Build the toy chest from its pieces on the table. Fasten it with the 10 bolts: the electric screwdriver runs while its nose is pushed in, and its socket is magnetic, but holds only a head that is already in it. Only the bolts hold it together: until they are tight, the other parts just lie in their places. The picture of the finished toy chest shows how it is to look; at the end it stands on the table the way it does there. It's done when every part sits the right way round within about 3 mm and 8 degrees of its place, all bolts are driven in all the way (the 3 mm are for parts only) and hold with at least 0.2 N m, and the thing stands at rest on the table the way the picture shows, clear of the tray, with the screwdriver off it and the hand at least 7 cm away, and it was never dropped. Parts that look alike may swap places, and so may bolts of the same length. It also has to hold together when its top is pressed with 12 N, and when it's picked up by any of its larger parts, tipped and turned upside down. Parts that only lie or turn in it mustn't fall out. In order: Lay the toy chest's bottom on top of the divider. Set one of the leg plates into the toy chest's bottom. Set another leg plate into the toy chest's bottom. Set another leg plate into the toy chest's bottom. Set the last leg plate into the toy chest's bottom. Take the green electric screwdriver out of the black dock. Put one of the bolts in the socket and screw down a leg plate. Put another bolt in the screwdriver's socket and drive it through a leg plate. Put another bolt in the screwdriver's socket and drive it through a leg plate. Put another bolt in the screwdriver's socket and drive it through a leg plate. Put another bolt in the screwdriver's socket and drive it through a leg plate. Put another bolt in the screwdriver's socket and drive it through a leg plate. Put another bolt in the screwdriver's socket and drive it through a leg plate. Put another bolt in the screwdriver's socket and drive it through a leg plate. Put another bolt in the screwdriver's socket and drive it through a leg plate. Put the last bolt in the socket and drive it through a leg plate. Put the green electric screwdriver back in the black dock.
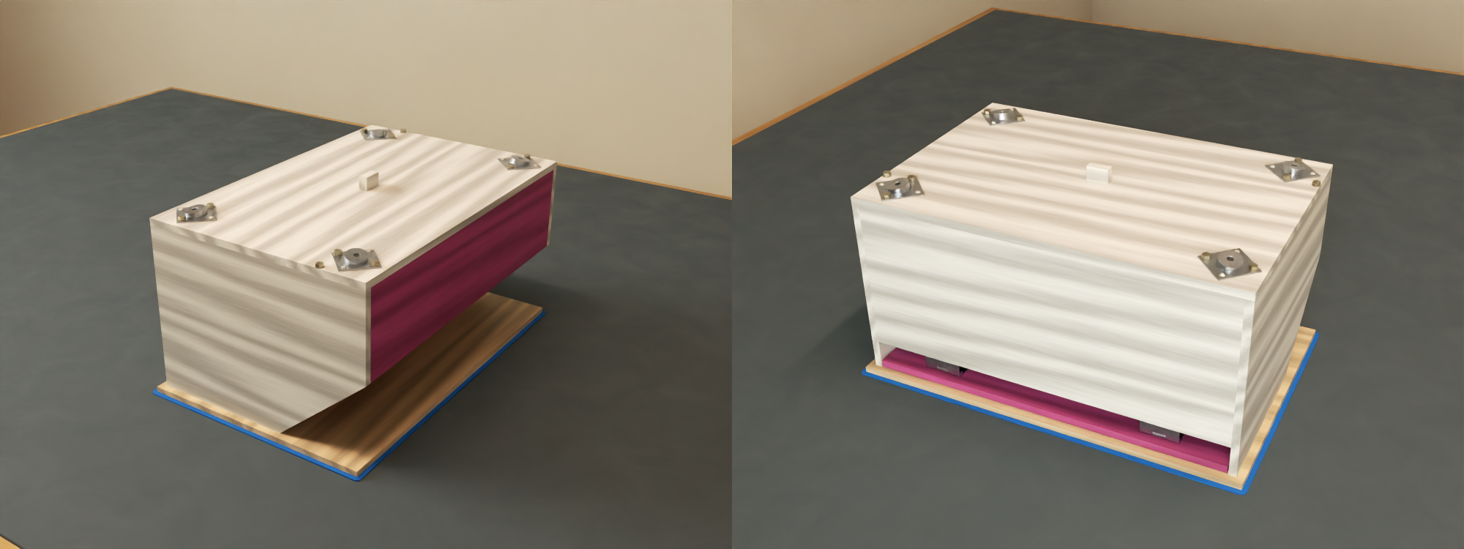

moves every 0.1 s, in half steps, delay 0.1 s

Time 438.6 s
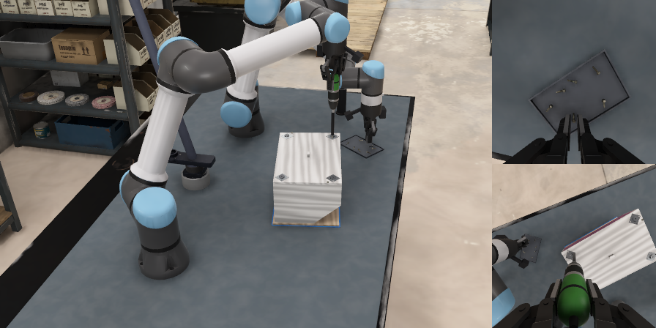C532 R561698678500600501439501420035 L603778727500600505495495600009

R500504500
R502504499
R502504499
R500504500
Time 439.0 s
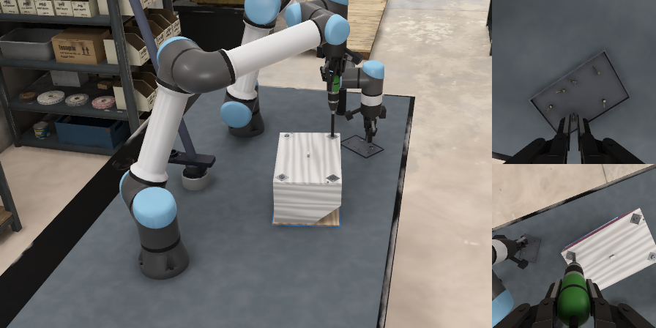C532 R561700678500600501439501420035 L603778727500600505495495600009

R500504500
R500504500
R500498500
hold
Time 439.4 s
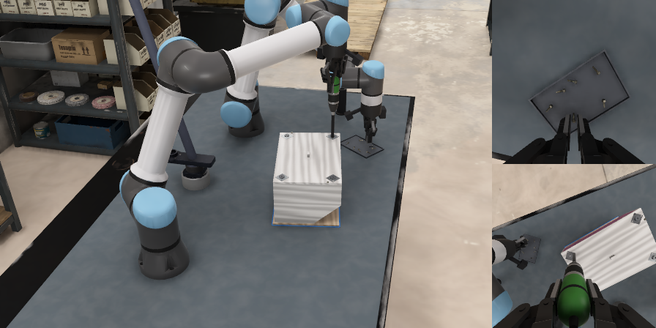C532 R561700678500600501439501420035 L603778727500600505495495600009

hold
hold
hold
hold
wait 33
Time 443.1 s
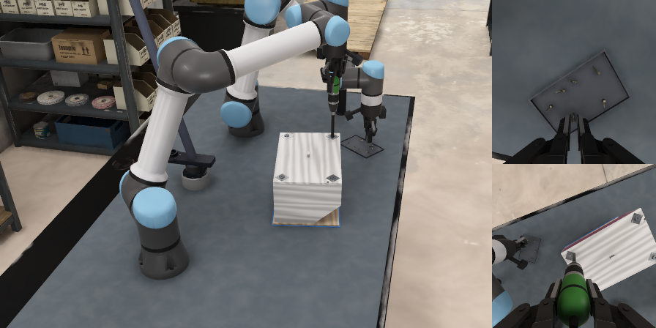C532 R561700678500600501439501420035 L603778727500600505495495600009

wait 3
R500500500
R500506500
R500510500
R502512499
hold
hold
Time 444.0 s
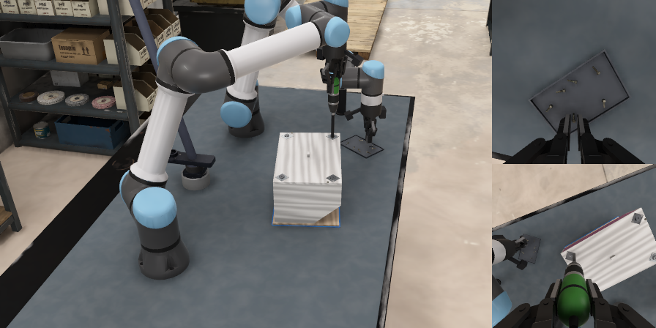C532 R561701678500600501439501420035 L603778727500600505495495600009

R500510500
hold
hold
hold
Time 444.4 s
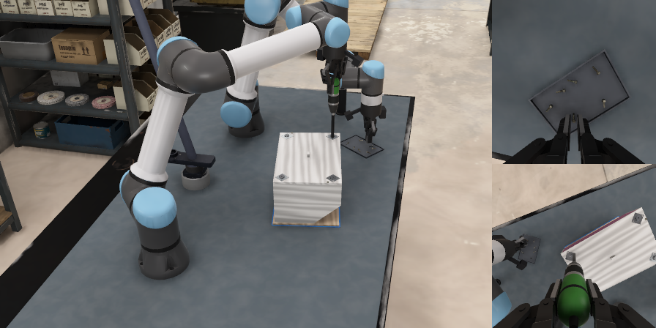C532 R561701678500600501439501420035 L603778727500600505495495600009

hold
hold
R501510502
hold
